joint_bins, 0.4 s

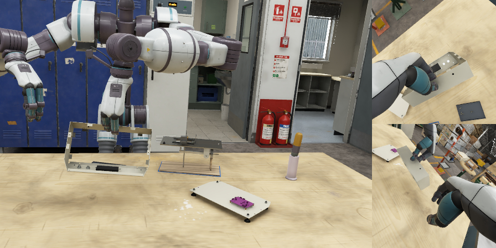R joints 38 60 -16 123 63 -74 9, 599 -304 274, 0 0 -100, 87 50 0, 47, tips 21 24 153, 30 91 155, 6 92 154. L joints 98 23 -84 87 82 -88 60, 682 -49 259, -59 -1 -81, -81 9 59, 0, tips 21 -50 153, 29 -65 155, 6 -66 155. Torso joints 520. Base. Camera 1734 -21 532, -95 19 -24, 18 98 6

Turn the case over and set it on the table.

128 128 128 128 128 128 128 99 128 128 128 128 128 128 128 128 128 123 131 123 146 99 154 93 0 129 129 127 128 128 128 128 128 128 128 128 128 128
